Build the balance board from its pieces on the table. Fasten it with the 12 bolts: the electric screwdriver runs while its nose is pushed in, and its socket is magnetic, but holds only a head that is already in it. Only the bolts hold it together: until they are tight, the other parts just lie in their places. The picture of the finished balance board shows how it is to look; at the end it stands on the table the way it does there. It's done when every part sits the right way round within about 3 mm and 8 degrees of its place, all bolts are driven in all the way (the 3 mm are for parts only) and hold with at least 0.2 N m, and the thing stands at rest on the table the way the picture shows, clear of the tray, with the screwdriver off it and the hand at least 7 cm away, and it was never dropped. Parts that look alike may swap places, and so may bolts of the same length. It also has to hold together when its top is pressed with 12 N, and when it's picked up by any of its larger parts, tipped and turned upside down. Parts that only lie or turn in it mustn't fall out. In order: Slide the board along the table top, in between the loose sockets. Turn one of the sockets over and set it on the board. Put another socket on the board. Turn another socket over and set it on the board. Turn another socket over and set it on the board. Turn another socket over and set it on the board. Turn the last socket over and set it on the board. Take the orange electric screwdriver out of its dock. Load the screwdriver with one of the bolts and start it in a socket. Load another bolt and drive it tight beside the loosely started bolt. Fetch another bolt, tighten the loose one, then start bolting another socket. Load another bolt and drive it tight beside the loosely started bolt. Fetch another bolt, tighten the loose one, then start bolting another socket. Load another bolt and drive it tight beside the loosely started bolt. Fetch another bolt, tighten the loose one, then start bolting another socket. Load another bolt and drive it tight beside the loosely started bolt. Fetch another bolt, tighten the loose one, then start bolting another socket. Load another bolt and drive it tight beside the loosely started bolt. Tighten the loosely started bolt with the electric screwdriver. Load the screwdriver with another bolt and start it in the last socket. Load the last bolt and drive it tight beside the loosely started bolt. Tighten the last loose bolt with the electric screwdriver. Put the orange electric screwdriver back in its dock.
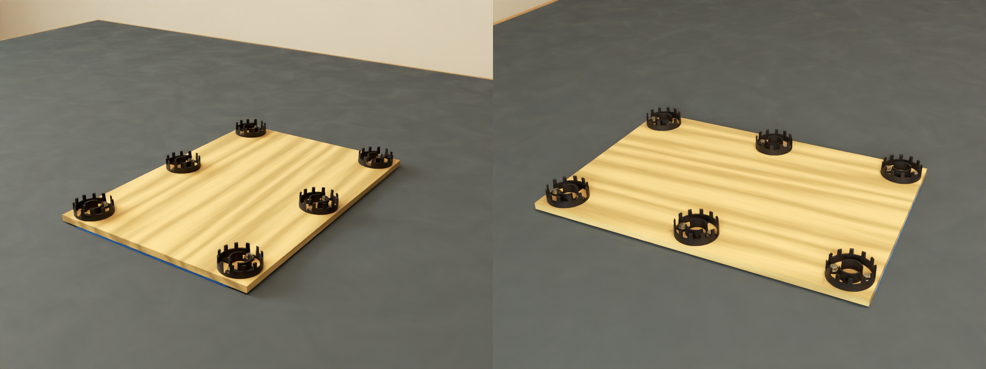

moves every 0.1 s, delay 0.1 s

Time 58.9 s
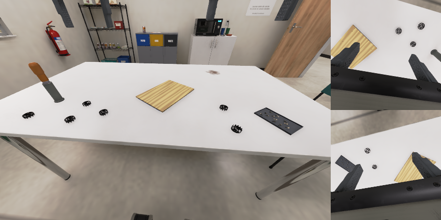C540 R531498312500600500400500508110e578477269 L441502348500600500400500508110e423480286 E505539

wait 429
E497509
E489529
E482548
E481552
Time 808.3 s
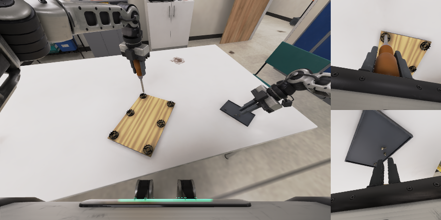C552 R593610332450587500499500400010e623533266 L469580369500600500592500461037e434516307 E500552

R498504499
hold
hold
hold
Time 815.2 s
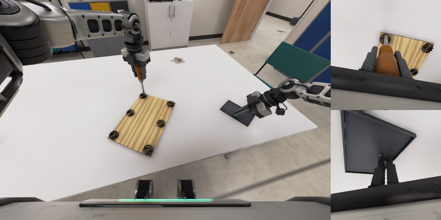C552 R590616332451587509482500402006e624534264 L469585369500600500592500461037e433518307 E500552

L500501500
hold
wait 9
R500499500
R500497501 L500502500
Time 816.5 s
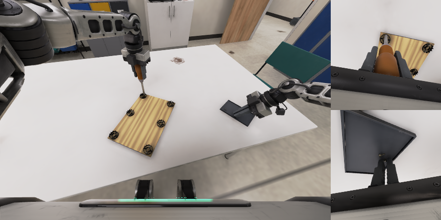C552 R590616332451587509482500402006e624534264 L470585369500600500592500461037e434518307 E500552

R501496503 L500503500
R504496505 L500505500
R506498506 L500505500
R505502506
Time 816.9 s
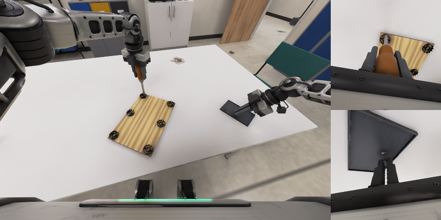C552 R591614334451587509482500402006e624534265 L470585369500600500592500461037e434518308 E500552

R503505504 L501504500
R502504502 L501505500
R501503501500500500514
R500501500500500500505 L500505500
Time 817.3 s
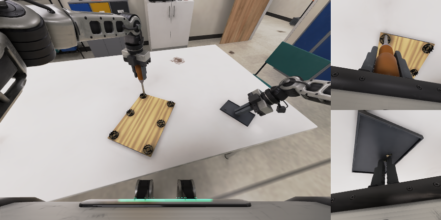C552 R592615335451587509482500402006e623535266 L470586369500600500592500461037e434519308 E500552

hold
hold
L500504500
L500502500
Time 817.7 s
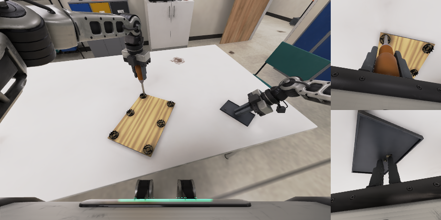C552 R592616335451587509482500402011e623535266 L470586369500600500592500461037e434519308 E500552

L500499500
hold
L500495500
R500498500500500499500 L499471500
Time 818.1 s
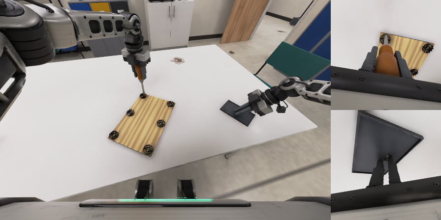C552 R592616335451587509482500402011e623535266 L470585369500600500592500461037e434518308 E500552

R500495500499500497503 L499450500
R499494499498500490500 L499461499
R498495500497500482495 L500486499
R497497502495500475500 L500497501
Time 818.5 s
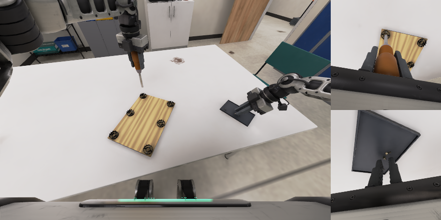C552 R592614335461592507482500402014e623533266 L469571369500600500592500461037e434512306 E500552

R497498501495500472496
R499498501496500476500
R501498500497500484500
R501499500499500492500
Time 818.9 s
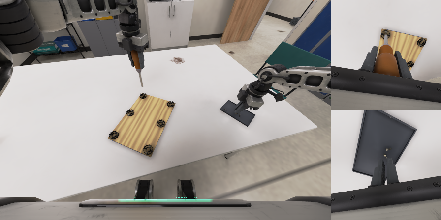C552 R591612335498600500482500402007e618527275 L469570369500600499592500461037e434512306 E500552

R500499500
hold
R499500500
R499500500
hold
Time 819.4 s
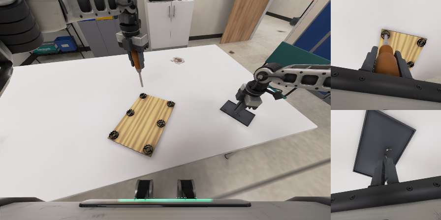C552 R591612336500600500482500402007e618527276 L469571369500600500592500461037e434512306 E500552

hold
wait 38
R500501500500497500500
R499503499500492500500
R499506498500487500500
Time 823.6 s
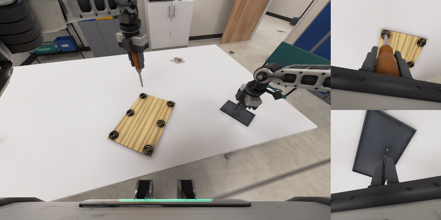C552 R591613335500600500486500401007e618527276 L469571369500600500592500461037e434512306 E500552

R499508498500485500500
R499508499500488500500
R500507499500494500500
R500505499500498500500
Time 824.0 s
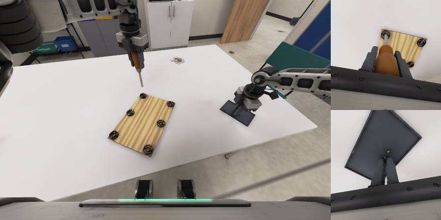C552 R590616335500600500505500400007e617529276 L469571369500600500592500461037e434512306 E500552

R500503499
R500501500
hold
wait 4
R500500500500500500503
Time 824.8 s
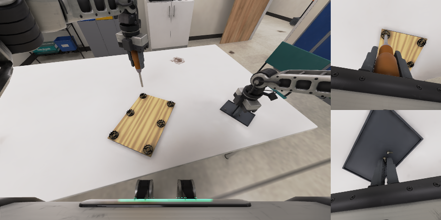C552 R590617335500600500505500400007e617529276 L469571369500600500592500461037e434512306 E500552

R500500500500500500503
hold
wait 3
R500500500500500500503
R500500500500500500503
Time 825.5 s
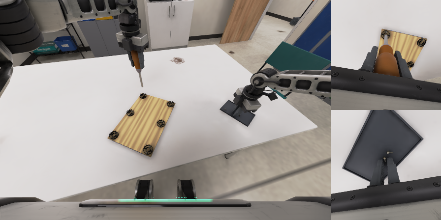C552 R590617335500600500505500400012e617529276 L469571369500600500592500461037e434512306 E500552

R500500500500500500488
hold
hold
hold
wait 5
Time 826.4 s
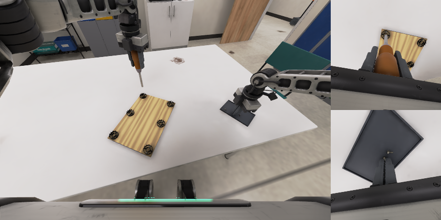C552 R590617335500600500505500400002e617529276 L469571369500600500592500461037e434512306 E500552

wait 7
R500498500
R500495500
R497490500500496501500
R494486499499491503500
R488485497498483507500
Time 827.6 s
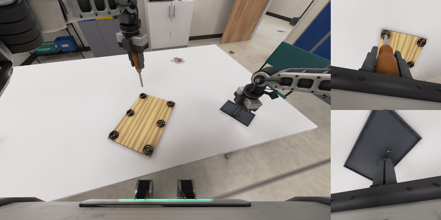C552 R590615335500600500507500400002e618528276 L469571369500600500592500461037e434512306 E500552

R481484495498475511500
R474484494499466514500
R470485493501460517500
R468487492504457520500e500502500
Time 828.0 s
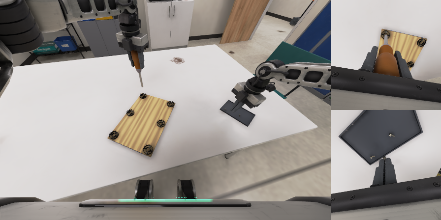C552 R580607332483598494550503414002e619528275 L469570369500600500592500461037e434512306 E500552

R467488492507457522500
R466490493510458523500
R467493493512459523500
R467495493515460524500
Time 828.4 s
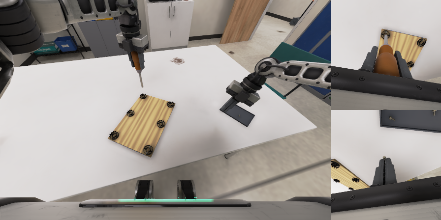C552 R565603329458590486586534463002e618532275 L469571369500600500592500461037e434512306 E500552

R467496492517462526500
R467497491520464526500
R467496491522466527500
R466496492524468528500
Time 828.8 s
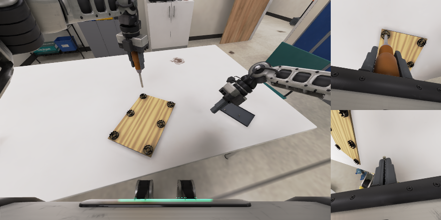C552 R552601326439576479574564517002e617538276 L469571369500600500592500461037e434512306 E500552

R467498493527470529500
R467500493529473529500e492521504
R467501493530476530500
R469503494531478530500
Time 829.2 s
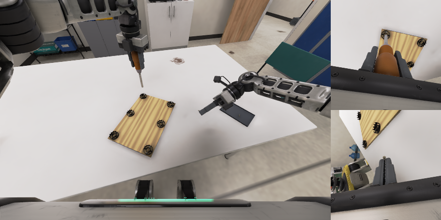C552 R538600323421555473524568569002e614547278 L469571369500600500592500461037e434512306 E500552

R471506494532481530500
R473507494531485528500
R477506496527489525500
R483505497520493519500
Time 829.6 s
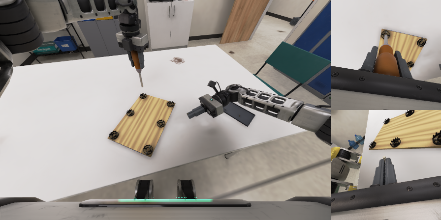C552 R523602320410529468474522594002e605562279 L469571369500600500592500461037e434512306 E500552

R488503497514496512500
R494501498508498506500
hold
hold
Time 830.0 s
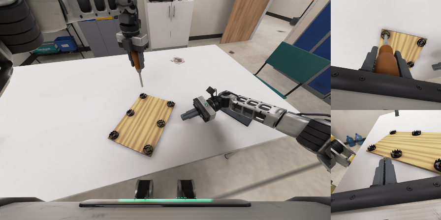C552 R519603319408520467467500594002e602566279 L469571369500600500592500461037e434512306 E500552

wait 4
L501499499
L504497495
L509495491500501500500
L516492485
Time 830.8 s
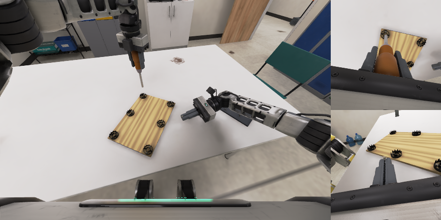C552 R519603319408520467467500594002e602566279 L470570367500600500592500461037e433511306 E500552

L523490478500502500500
L528489472500503500500
L532489468499503500500
L534492468499503500500e506485496
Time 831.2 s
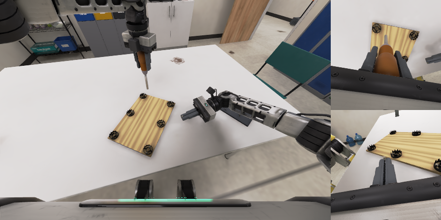C552 R519603319408520467467500594002e602566279 L479567359500600500591500458037e433507304 E500552

L535494468500503500500
L535495466500503499500
L534495465499503499500
L534495466499503500500
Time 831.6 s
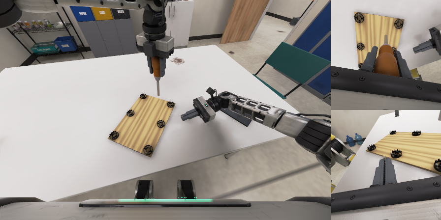C552 R519604319408520467467500594002e602567279 L496565342500600500588500453037e437501303 E500552

L535497466500504500500
L534500467500503500500
L530502469500502500500
L525503474500502499500
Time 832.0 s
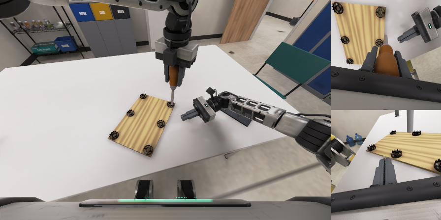C552 R519604319408520467467500594002e602567279 L510564329500600499586500449037e444498302 E500552

L519503480500502499500
L512502488
L506501494
L503501498
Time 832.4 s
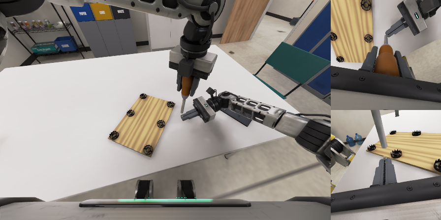C552 R519604319408520467467500594002e602566279 L519566320500600500585499447037e450498302 E500552

L501501499
L500500499
L500499499
hold
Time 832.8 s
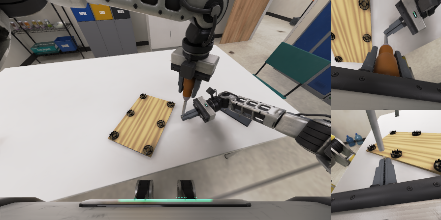C552 R519604319408520467467500594002e602566279 L519566319500600499585499447037e450498302 E500552

hold
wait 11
L500501500500500501500
L500504500499501501500
L500506500
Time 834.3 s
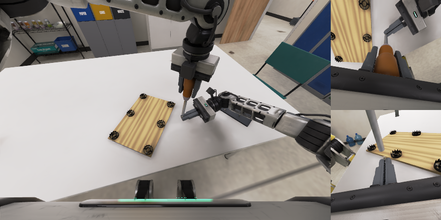C552 R519604319408520467467500594002e602566279 L519567319500600499585500447037e451498302 E500552

L499506500
L499504500
L500503500
L500502500
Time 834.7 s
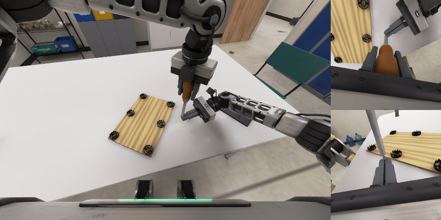C552 R519604319408520467467500594002e602566279 L519569319500600499585500447037e451499303 E500552

L500502500
hold
hold
L501500499500499500500
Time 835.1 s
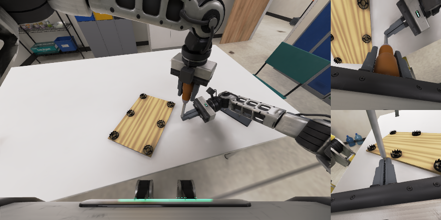C552 R519604319408520467467500594002e602566279 L519570319500600499585500447037e451500303 E500552

L501500499500497500500
L500500500500495500500
L499500501500493500500
L499500501500493500500
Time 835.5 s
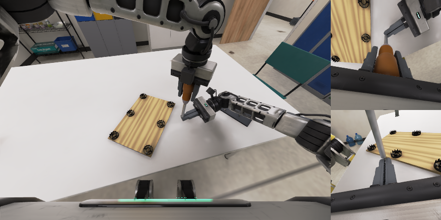C552 R519604319408520467467500594002e602566279 L519570319500600499587500451037e451500303 E500552

R500499500 L499500500500493500500e501495497
L500499499501493500500
L500499499501494501500
L501500500500494501500
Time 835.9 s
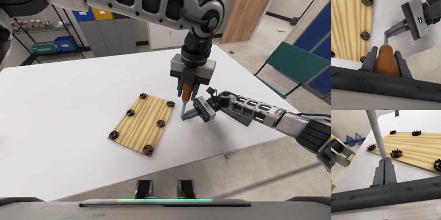C552 R519603319408520467467500594002e602566279 L519570319500600499593500462037e452498302 E500552

L500500501500493500500
L500500500500493500500
L500499500500494500500
L500499499500498500500
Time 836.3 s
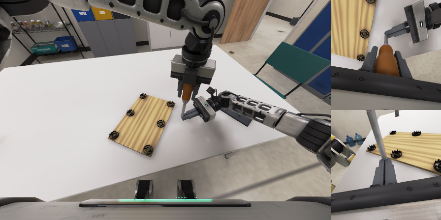C552 R519603319408520467467500594002e602566279 L519570319500600499596500471037e452497302 E500552

L500499499500503500500
L500499499500504500500
hold
hold
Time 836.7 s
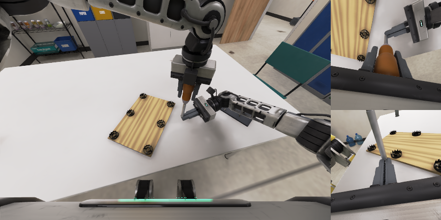C552 R519603319408520467467500594002e602566279 L519570319500600499595500469037e452497302 E500552

L500499500
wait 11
R500501500500500500514
R500501500500500500507
hold
hold
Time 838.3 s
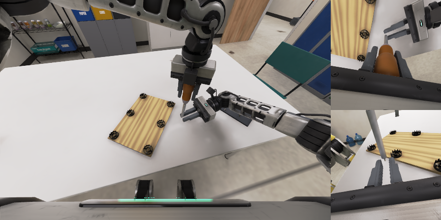C552 R519604319408520467467500594007e602566279 L519570319500600499595500469037e452497302 E500552

R500499500 L499499500
R502499501 L499496501
R505499501499500499500 L497493503
R510498502496501497500 L493491507
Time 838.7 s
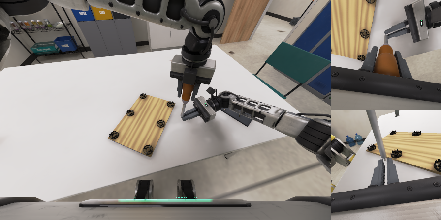C552 R519604319408520467466500594007e602566279 L519570319500600499595500469037e452497302 E500552

R516497503491503492500 L486490512500501500500
R522494504483505486500 L478489518
R529492505476507480500 L472490523500501500500
R536491505469511474500 L467494527500502500500
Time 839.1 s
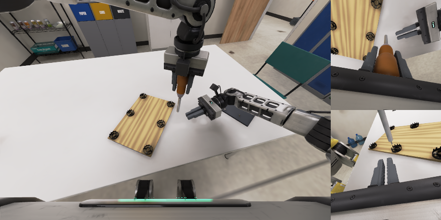C552 R526602321409526468472518594007e606562278 L513566324500600499595500468037e446497302 E500552

R541491505465516469500e519464498 L464498529
R543492504464519467500 L462502530500501500500
R544495504464523467500 L462505531500502500500
R543499504466526468500 L464507531
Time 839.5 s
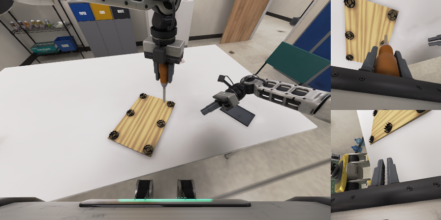C552 R546598323420552469519571568007e615545276 L495565339500600498594500465037e434500302 E500552

R544501505468528468500 L465509530500502500500
R546502506470530468500 L465512529
R547503507472533468500 L465515528501501500500
R546505506475535469500 L468517526501502500500
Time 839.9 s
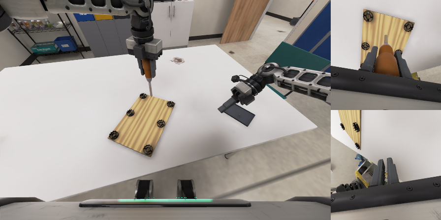C552 R564598325435570471568571519007e618538275 L481569351500600498593499463037e429505303 E500552

R544507506477537469500 L472518522
R543511505480538470500 L478517517500501501500
R538514504484537473500e500490500 L485513512
R530516502489532478500 L493507506
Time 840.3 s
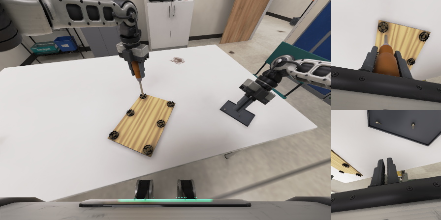C552 R583601327456586474584529454007e619533274 L469578361500600498592500461037e426512304 E500552

R521517500493524483500 L498503502
R512518498495515489500 L500502501
R504515498498507494500
R500511498500503498500 L500499500
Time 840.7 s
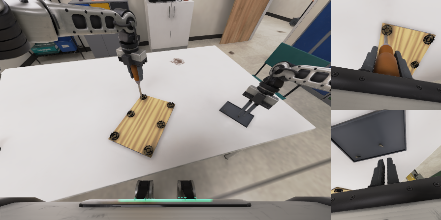C552 R593608327471593476564500423007e619531274 L467579362499600499592500461037e427511305 E500552

R499507498
R499503499
hold
hold
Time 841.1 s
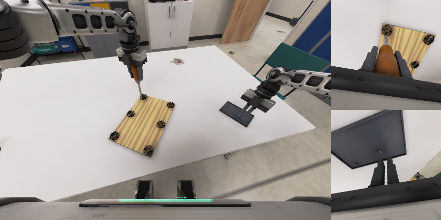C552 R593611327471593477563500422007e619532274 L467579362499600499592500461037e426511305 E500552

hold
hold
hold
hold
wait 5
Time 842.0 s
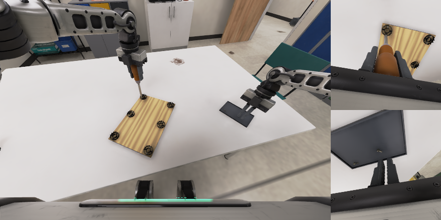C552 R593611327471593477563500422007e619532274 L467579362499600499592500461037e426511305 E500552

hold
hold
hold
hold
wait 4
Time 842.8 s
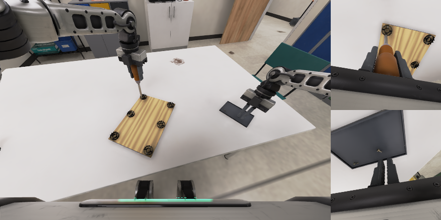C552 R593611327471593477563500422007e619532274 L467579362499600499592500461037e427511305 E500552

hold
hold
hold
hold
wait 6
